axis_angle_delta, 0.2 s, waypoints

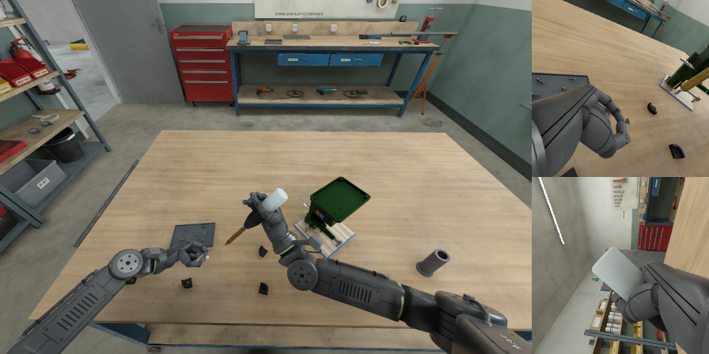R 454 34 298, 14 74 65, 98 -4 -18, 0, tips 15 44 98, 17 46 104, 4 37 100, -11 44 104, -24 65 92. L 408 176 78, -20 -86 -47, -96 7 27, 0, tips 15 -35 89, 16 -46 92, 6 -37 54, -8 -36 48, -18 -35 44. Base. Camera 135 1 676, 72 0 -69, 0 -100 0

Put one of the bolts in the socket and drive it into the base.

right position: -0.3 0.3 -0.1; rotation: 0.19 -0.80 0.58 0.9; thumb: 0.8 2.7 -2.3; index: -0.1 -2.7 -1.6; middle: 0.0 0.0 -0.1; ring: 0.0 0.0 0.0; little: 0.0 0.0 0.0
left position: 0.0 0.0 0.0; thumb: 0.1 -0.3 -0.1; index: 0.0 0.3 -0.2; middle: 0.0 0.0 -0.1; ring: 0.0 0.0 0.0; little: 0.0 0.0 0.0
base: 0.0 0.0 0.0
